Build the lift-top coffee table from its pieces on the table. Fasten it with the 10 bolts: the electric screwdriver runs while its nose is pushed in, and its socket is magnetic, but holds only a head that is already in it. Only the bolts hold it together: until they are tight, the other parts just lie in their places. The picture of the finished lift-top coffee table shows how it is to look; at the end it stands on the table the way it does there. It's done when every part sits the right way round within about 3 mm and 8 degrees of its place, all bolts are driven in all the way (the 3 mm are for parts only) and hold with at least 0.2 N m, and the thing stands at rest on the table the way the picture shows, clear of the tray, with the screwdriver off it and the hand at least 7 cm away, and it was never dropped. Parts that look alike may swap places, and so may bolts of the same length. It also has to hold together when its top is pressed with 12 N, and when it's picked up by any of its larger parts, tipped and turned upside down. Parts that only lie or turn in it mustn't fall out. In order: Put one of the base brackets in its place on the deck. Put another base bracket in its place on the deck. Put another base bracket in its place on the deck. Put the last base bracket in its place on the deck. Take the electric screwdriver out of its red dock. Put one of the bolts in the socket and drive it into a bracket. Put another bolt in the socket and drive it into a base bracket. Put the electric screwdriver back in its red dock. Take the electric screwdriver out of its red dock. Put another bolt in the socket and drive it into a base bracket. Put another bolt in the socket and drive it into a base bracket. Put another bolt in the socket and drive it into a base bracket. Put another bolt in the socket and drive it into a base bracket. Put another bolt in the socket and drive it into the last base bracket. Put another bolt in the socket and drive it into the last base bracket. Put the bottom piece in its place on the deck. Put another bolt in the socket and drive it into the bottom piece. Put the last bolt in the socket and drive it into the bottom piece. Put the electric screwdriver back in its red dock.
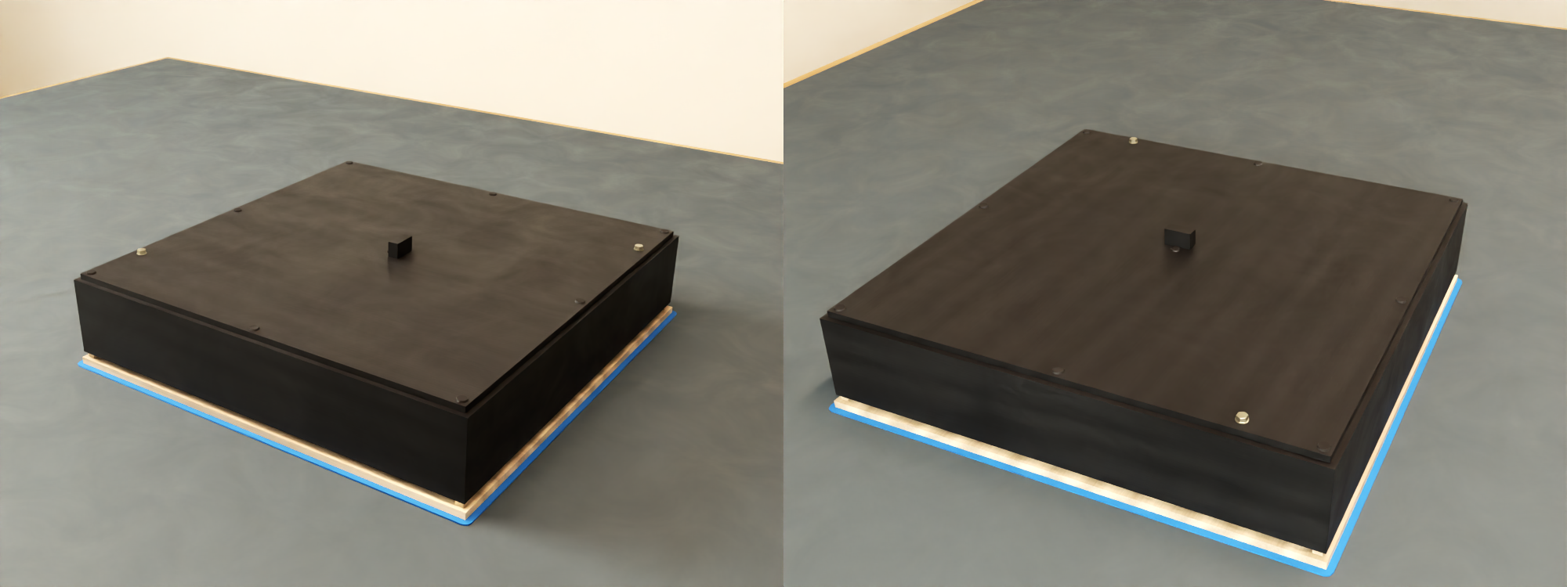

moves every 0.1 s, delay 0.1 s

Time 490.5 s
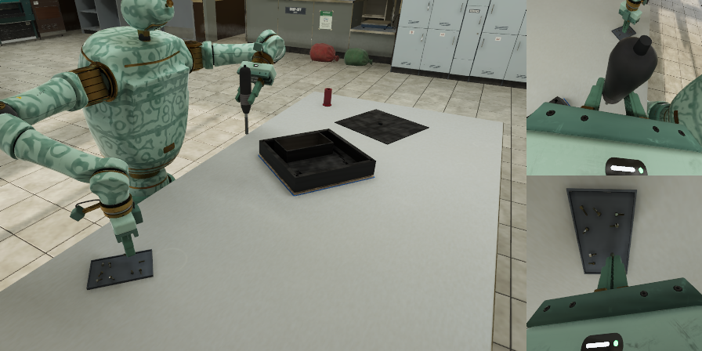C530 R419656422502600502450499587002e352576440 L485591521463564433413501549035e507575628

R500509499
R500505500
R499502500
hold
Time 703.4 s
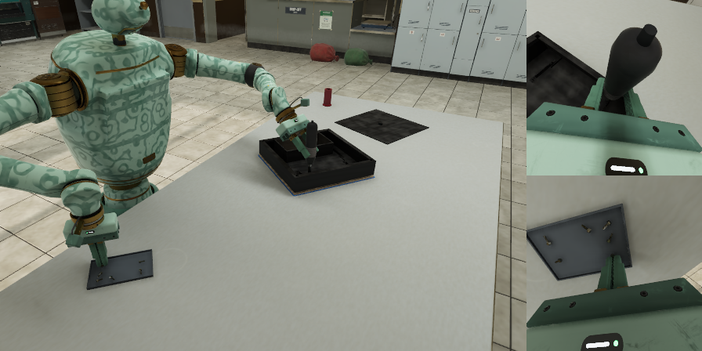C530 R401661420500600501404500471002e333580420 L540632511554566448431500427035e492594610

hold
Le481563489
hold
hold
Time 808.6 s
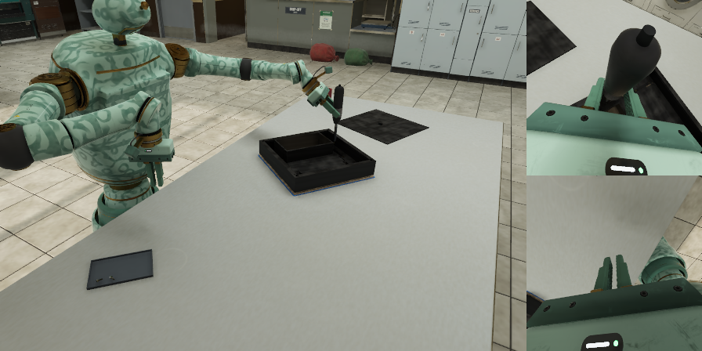C530 R427633468500600501400500500009e373580418 L571622573572566477469500405035e482595638

L499507499
L499502499
hold
hold
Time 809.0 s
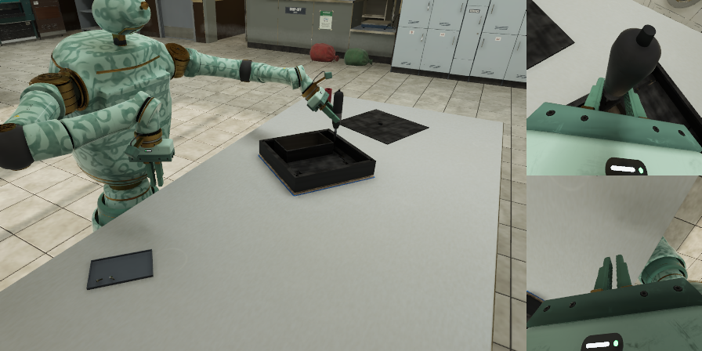C530 R427633468500600501400500500009e373580418 L571625573572566477469500405035e482596638

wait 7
L499499501
L499501500
L499502500e501498501
L500503500
L500502500
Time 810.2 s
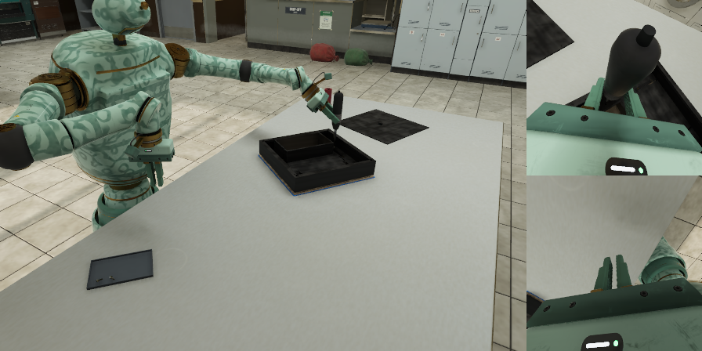C530 R427633468500600501400500500009e373580418 L571627572572566477469500405035e482596638

L499501500
hold
L499499501
hold
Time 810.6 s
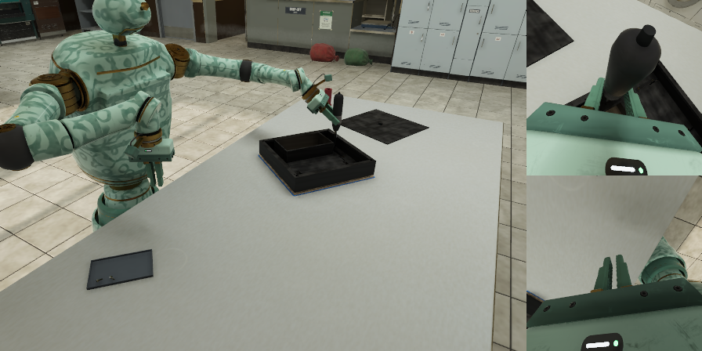C530 R427633468500600501400500500009e373580418 L572628572572566477469500405035e482596638

L498499500
hold
L500498500
L500498501
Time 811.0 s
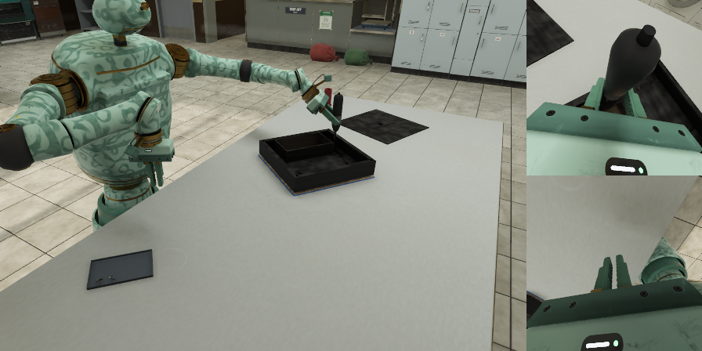C530 R427633468500600501400500500009e373580418 L571628572572565477469500405035e482596638

L498498501
hold
L499498499
L500498499
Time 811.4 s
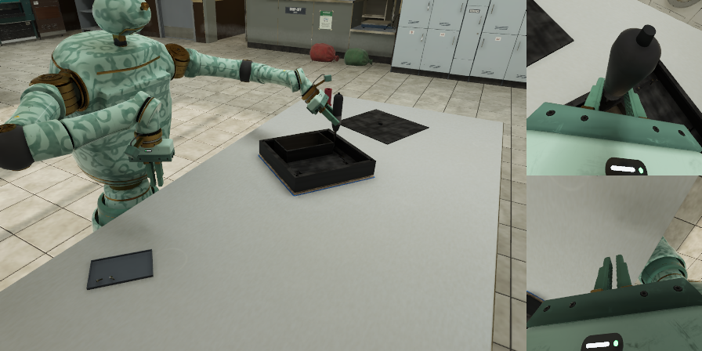C530 R427633468500600501400500500009e373580418 L571628573572565477469500405035e482596639

L500498501
L499498502
L498498501
L498498499
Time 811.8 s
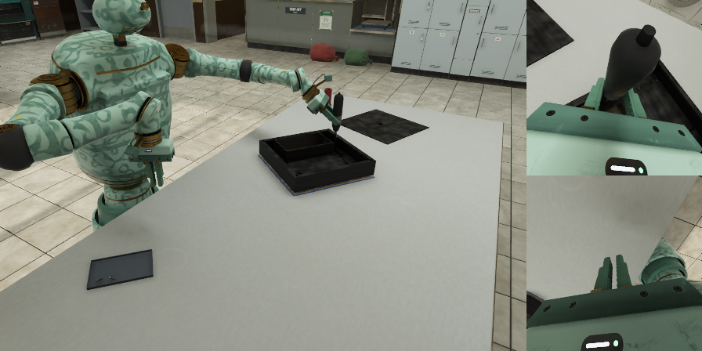C530 R427633468500600501400500500009e373580418 L572628573572566477469500405035e482596638

L500499499
L501499500
L499498502
L497498502
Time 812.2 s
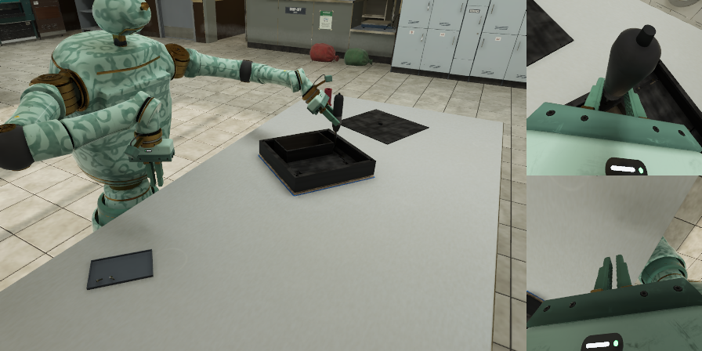C530 R427633468500600501400500500009e373580418 L572628572572566477469500405035e482597638

hold
L500499499
L500499499
hold
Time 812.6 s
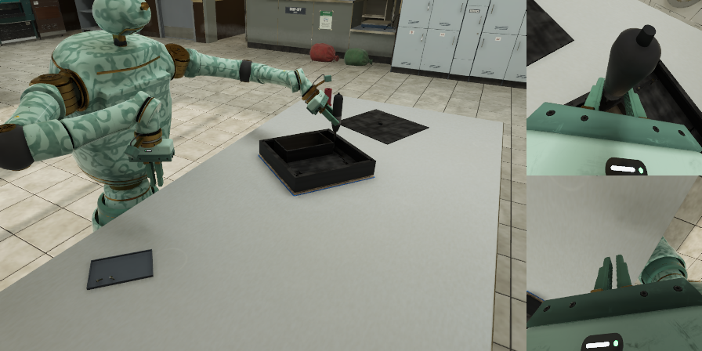C530 R427633468500600501400500500009e373580418 L572628573572565477469500405035e482597638

hold
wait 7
L499501500
L499504500
L499505500
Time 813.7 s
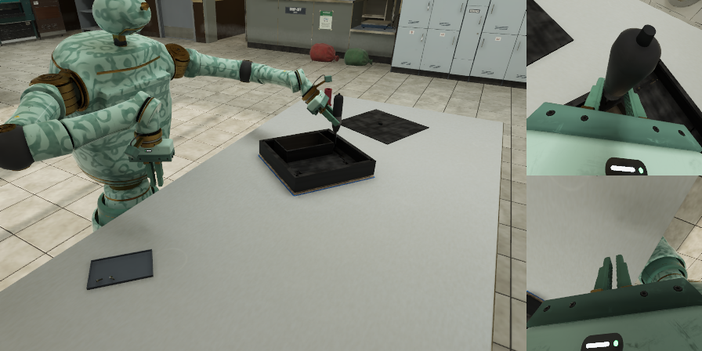C530 R427633468500600501400500500009e373580418 L572629572572566477469500405035e482597638

L499506500
R499500500
L500505500
L500505500
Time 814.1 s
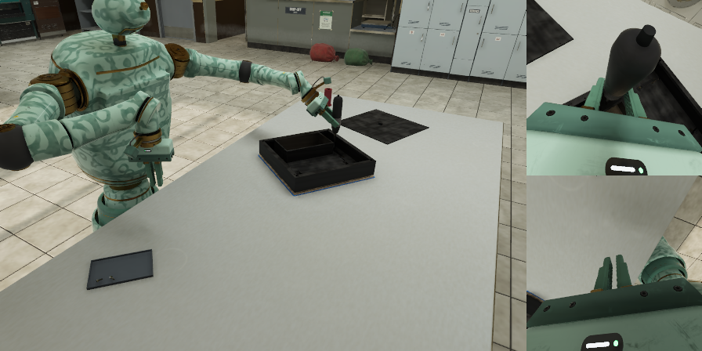C530 R427633468500600501400500500009e373580418 L571630573572565477469500405035e482597638

L500506500
L500506500
L500506500
hold
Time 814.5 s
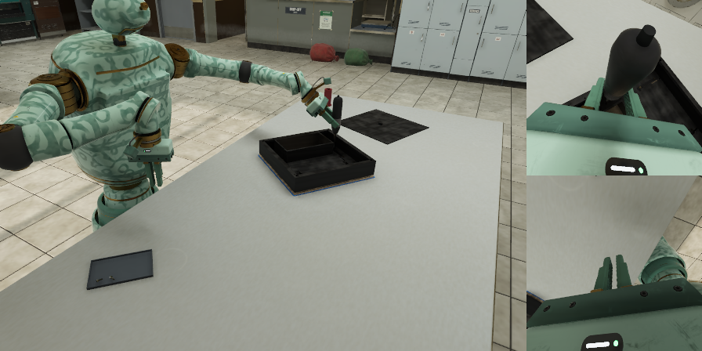C530 R426633468500600501400500500009e373580418 L571630573572565477469500405035e482598638

L500506500
L500507500
hold
hold
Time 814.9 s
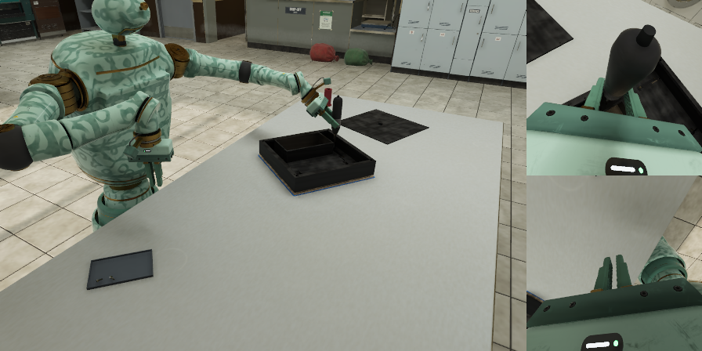C530 R426633468500600501400500500009e373580418 L571631573573565477469500405035e482598638

hold
hold
hold
L500507500
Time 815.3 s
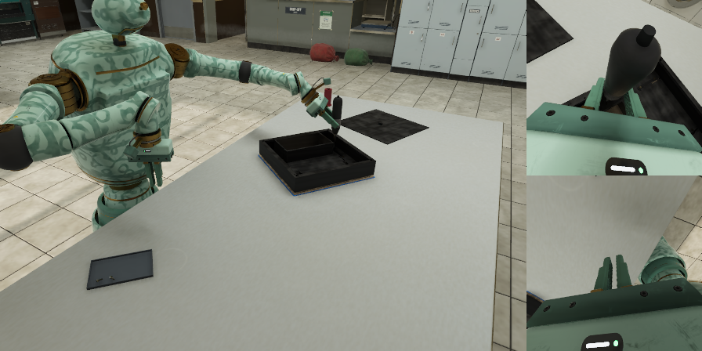C530 R426633468500600501400500500009e373580418 L571631573573565477469500405035e482598638

hold
hold
hold
hold
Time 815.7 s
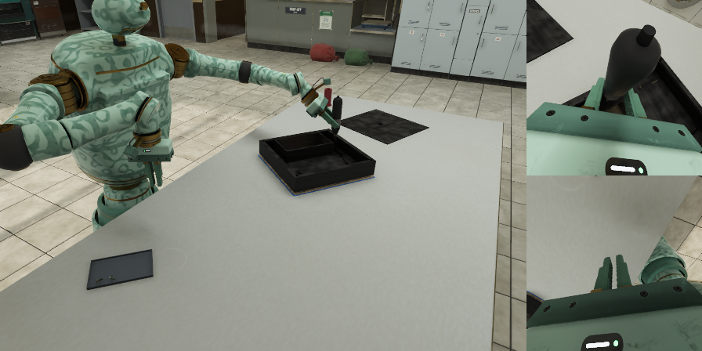C530 R426633468500600501400500500009e373580418 L571631573573565477469500405035e481598638

hold
L500507500
hold
hold
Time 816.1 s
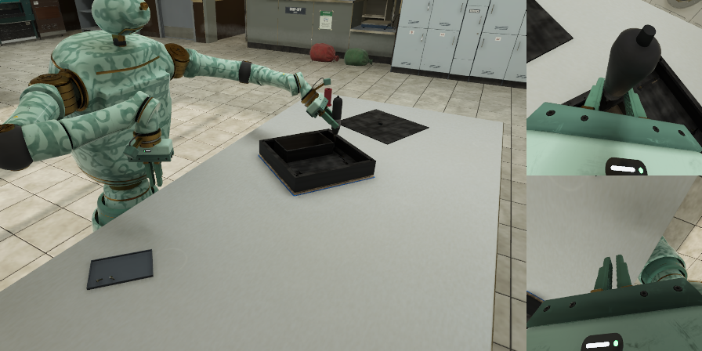C530 R426633468500600501400500500009e373580418 L571631573573565477469500405035e481598638

hold
hold
L500507500
hold
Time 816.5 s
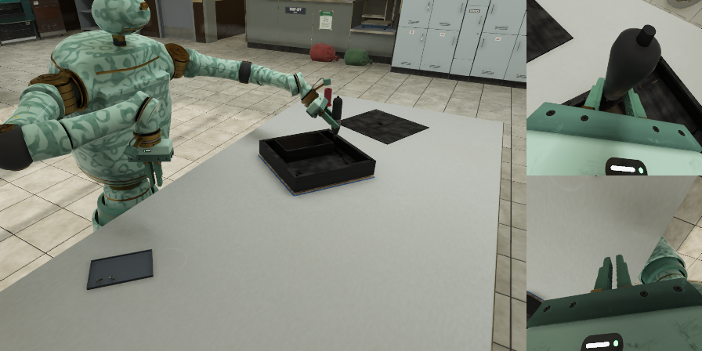C530 R426633468500600501400500500009e373580418 L571631573573565477469500405035e481598638

hold
hold
L500507500
hold
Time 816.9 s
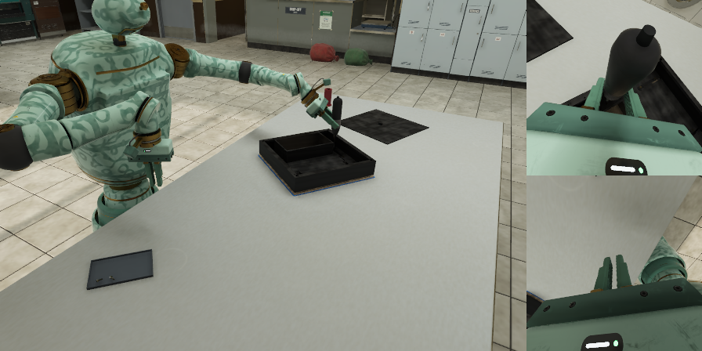C530 R426633468500600501400500500009e373580418 L571631573573565477469500405035e481598638

L500507499
hold
hold
Le492540486
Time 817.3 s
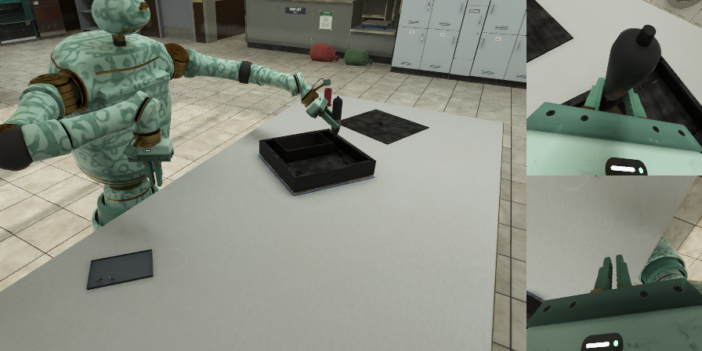C530 R426633468500600501400500500009e373580418 L571631573573565477469500405035e482598638

hold
hold
hold
hold
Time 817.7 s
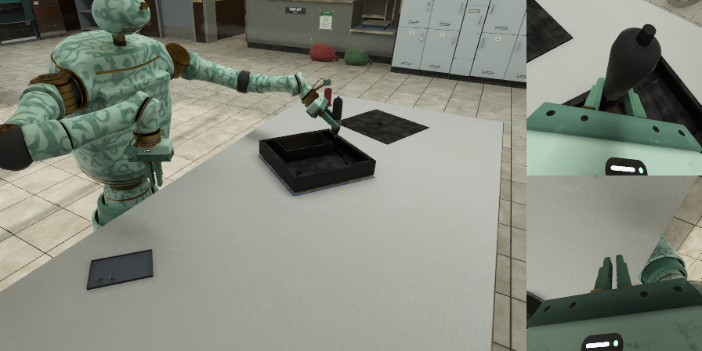C530 R426633468500600501400500500009e373580418 L571631573573565477469500405035e480608635

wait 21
L500506500
L500505500
L500502500
L500497500
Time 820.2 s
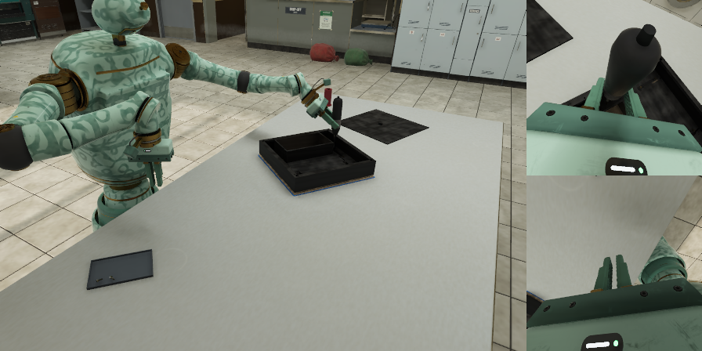C530 R426633468500600501400500500009e373580418 L571631573573565477469500405035e480608635

L500492500
L499484500
L498471500
L497465500
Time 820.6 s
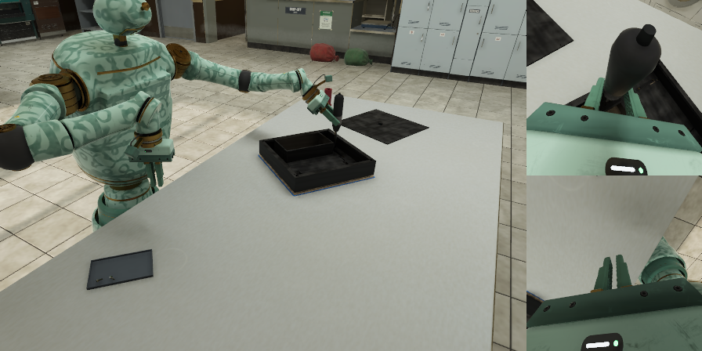C530 R427633468500600501400500500009e373580418 L572626572572566477469500405035e480606635

L496464497500501500500
L490467492500503501500
L481472488501505501500
L472479482502507501500
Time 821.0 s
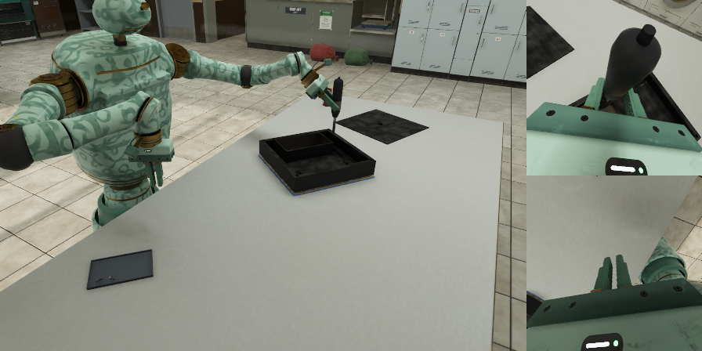C530 R427633468500600501400500500009e373580418 L568612570570566475466500406035e483601634

L465485477502508502500
L462489474501509503500
L459491472501510503500
L458492472501511503500
